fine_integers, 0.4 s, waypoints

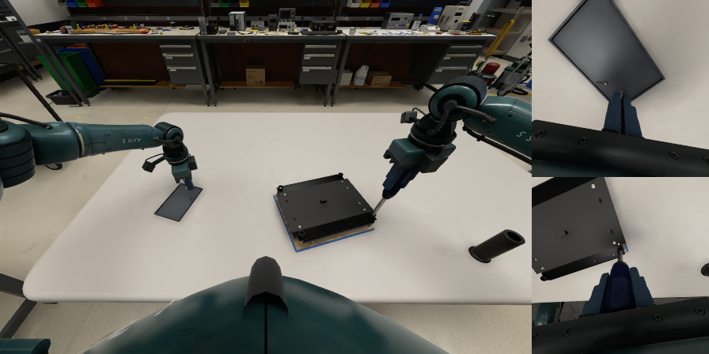R 427 -319 957, 0 0 -100, 17 -99 0, 29. L 562 270 800, 0 0 -100, 94 35 0, 2. Base. Head 0 45. Camera 110 1 1296, 71 0 -71, 0 -100 0
42716,-31918,95665,-31263,-2602,-27,2863,56238,27043,80007,17894,25771,-38,192,0,0,0,1,7860

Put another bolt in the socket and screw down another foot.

42630,-32015,95520,-31304,-2619,136,20,56012,26404,80469,19732,23947,-953,378,0,-14,0,21,7857
